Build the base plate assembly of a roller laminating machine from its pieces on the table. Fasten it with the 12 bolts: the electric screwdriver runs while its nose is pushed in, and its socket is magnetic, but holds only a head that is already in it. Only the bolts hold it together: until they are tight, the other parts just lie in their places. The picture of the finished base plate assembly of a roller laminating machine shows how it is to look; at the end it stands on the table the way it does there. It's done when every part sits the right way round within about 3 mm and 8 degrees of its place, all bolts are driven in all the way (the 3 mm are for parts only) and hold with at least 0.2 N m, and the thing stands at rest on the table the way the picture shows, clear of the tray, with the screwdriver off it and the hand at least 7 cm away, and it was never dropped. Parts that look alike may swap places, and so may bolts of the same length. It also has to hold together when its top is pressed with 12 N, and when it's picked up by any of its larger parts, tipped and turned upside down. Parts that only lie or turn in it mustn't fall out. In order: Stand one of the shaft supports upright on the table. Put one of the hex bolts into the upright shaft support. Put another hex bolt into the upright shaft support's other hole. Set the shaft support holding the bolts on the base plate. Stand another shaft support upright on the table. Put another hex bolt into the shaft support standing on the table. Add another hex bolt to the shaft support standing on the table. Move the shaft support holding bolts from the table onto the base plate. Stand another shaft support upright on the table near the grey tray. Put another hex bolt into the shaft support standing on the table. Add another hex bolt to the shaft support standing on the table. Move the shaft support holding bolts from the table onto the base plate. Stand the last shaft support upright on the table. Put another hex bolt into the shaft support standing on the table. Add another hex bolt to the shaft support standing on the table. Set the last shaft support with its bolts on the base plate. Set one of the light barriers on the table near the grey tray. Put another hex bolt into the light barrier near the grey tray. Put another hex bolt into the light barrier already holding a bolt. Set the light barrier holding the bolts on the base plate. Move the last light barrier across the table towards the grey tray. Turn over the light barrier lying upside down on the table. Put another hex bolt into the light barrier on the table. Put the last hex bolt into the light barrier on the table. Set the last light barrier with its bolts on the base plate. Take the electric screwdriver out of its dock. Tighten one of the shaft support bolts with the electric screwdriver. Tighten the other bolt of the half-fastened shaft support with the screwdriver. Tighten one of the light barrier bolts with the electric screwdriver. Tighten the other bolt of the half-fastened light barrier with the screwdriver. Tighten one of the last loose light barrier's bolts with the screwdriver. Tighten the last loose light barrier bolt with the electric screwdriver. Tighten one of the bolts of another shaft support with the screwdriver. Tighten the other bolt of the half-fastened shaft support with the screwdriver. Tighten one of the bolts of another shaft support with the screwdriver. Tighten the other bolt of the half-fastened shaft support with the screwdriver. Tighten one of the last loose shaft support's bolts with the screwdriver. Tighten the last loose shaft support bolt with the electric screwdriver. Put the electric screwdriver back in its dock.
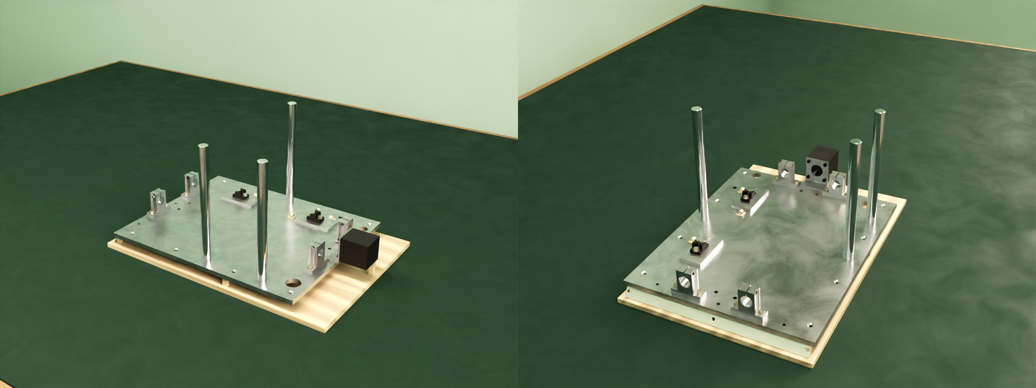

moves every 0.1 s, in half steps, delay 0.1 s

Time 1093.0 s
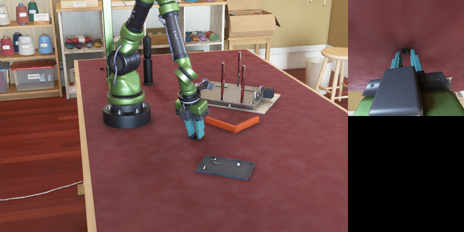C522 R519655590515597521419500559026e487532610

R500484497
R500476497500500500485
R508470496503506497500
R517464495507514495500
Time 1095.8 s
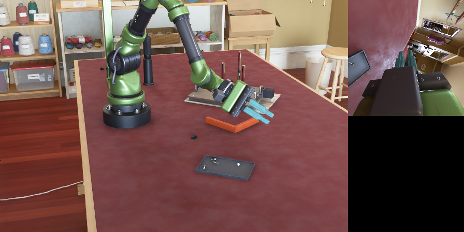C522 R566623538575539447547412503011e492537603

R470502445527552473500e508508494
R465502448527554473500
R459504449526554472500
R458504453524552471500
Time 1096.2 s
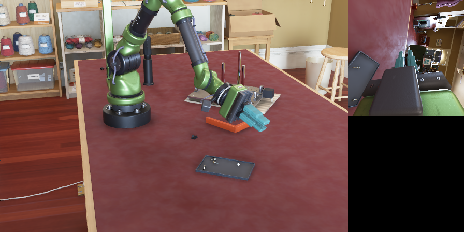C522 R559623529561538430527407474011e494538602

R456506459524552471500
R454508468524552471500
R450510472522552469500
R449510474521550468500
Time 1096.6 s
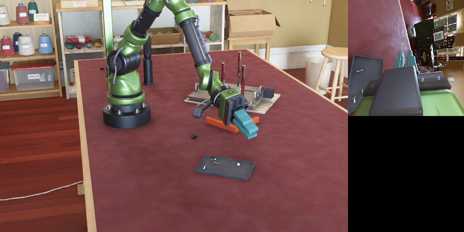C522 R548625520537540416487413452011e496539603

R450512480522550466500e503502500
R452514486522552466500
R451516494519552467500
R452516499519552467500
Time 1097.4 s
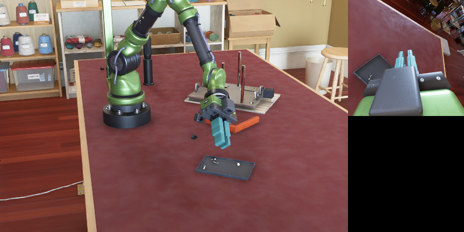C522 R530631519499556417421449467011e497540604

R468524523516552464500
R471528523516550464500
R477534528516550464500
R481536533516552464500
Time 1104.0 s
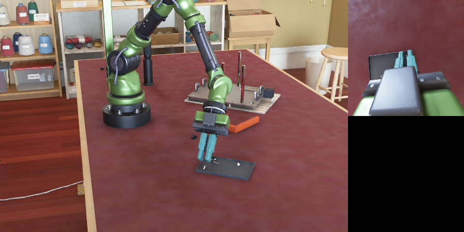C522 R521649533474571435405495532011e505545604

R503512500479496516500
R501510498487498510500
R500508500
R500508500499500502500
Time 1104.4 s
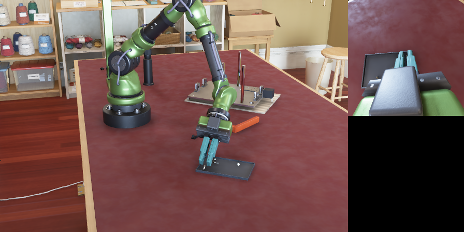C522 R521651533470561427405490531011e512550607

R500508500
hold
R499502502
R499502502500500500497
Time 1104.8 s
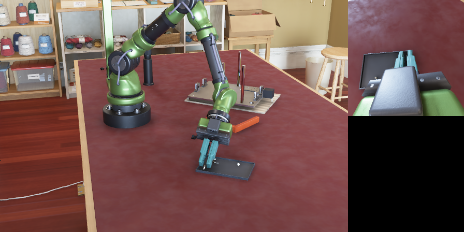C522 R521652533469561427405490531011e513551607

R500500500500500500507
R500500500
hold
R500500500500500500497
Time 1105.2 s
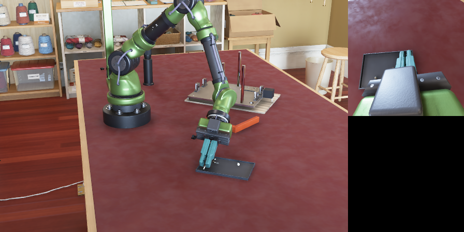C522 R521652533469561427406490531008e513551607

R500500500500500500497
hold
hold
hold
hold
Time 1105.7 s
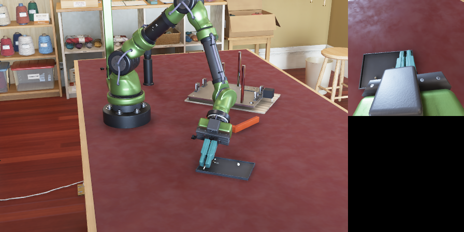C522 R521652533469561427406490531006e513551607

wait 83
R500498500
R500494500
R500488500
R500480497500498503500
R502474491498490509500
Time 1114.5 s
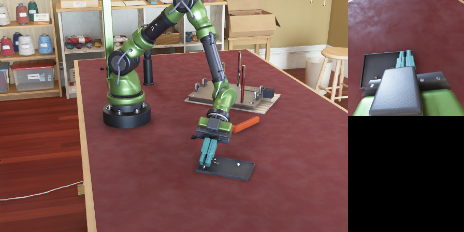C522 R521650533469561427405489531006e512550608

R507468485494482513500
R513464475492472522500
R519462464492464529500
R523462459489456535500
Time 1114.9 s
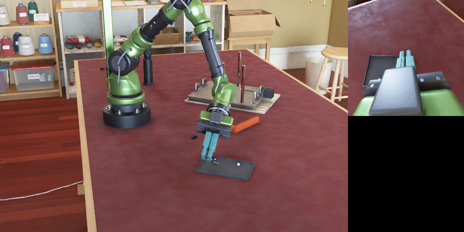C522 R524643528476553419404475513006e510548609

R524464461488452540500
R528470466487452541500
R531474468487454541500
R534476471487454541500
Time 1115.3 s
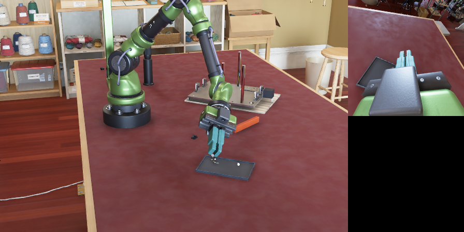C522 R529637521490542410414451487006e510548609

R537478476484454541500e498502490
R540480483484454541500
R542482490483454543500
R541484494483456543500
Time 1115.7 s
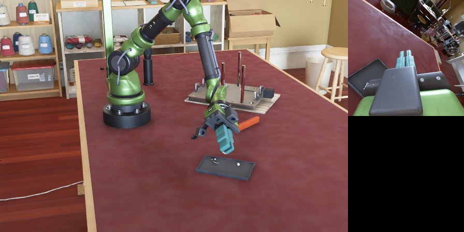C522 R537632516510532406441426469006e510549607

R541486497483456543500
R542484503481456542500
R541486507480456540500
R540488512480456540500
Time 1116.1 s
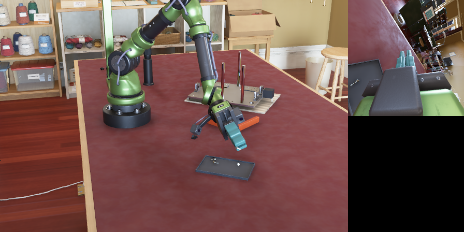C522 R546629517532526409479408467006e510548607

R537490515479456542500
R536492522479456542500
R535496526477456541500e490492497
R534496531476456539500
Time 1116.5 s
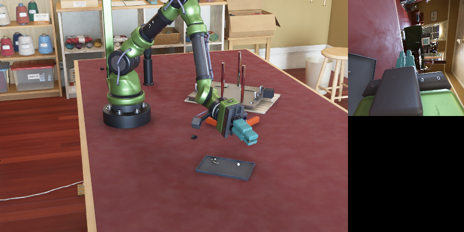C522 R555627521555525420521404484006e509547606

R530496532476456539500
R527498537477454538500
R522500539475454537500
R518504541475454537500
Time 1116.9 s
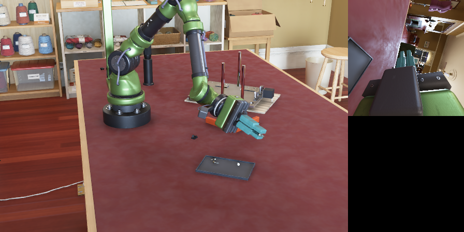C522 R560627528570529434546412509006e507545607

R516504544474454535500
R509504546474454535500
R502506548472454534500
R498510550473452533500
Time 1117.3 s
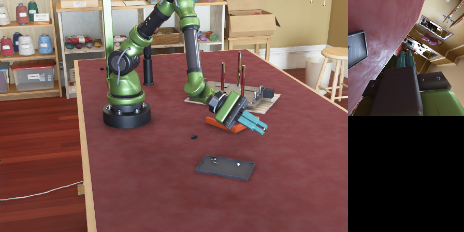C522 R562628539581539456558434548006e505543609

R494510552473452533500
R487512551473452533500
R481512549473450530500
R474512548474450528500
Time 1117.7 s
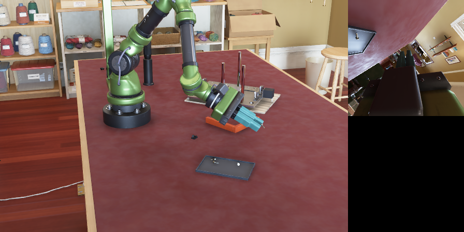C522 R560630548582550474550456575006e503541612

R468514552474450528500
R464516551474448528500
R458514548476446527500
R452516546479446526500
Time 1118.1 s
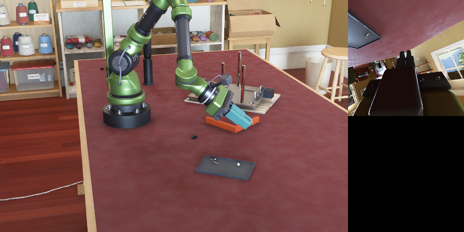C522 R552633560576565496519484597006e500538614

R448518545479446526500
R443520544478444524500
R439520540479444522500
R434522539482442522500
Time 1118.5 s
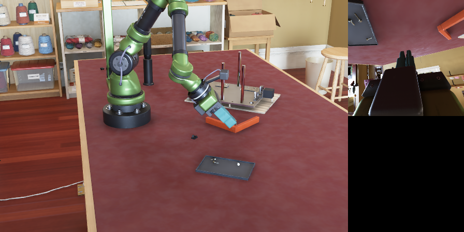C522 R541636568563577511485498599006e499537617

R432524540486440520500
R429528540489440520500
R427534539490442518500
R431536531493446515500
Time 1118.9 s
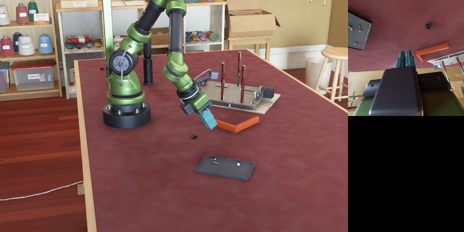C522 R524643578540587528440503580006e501538617

R439536525496452512500
R455530517495464509500
R471524513498478506500
R485516506499488504500
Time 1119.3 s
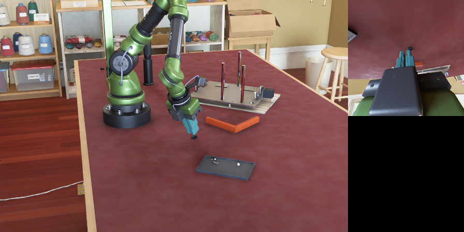C522 R514649582526590534420500560006e505541616

R494510501
hold
hold
hold
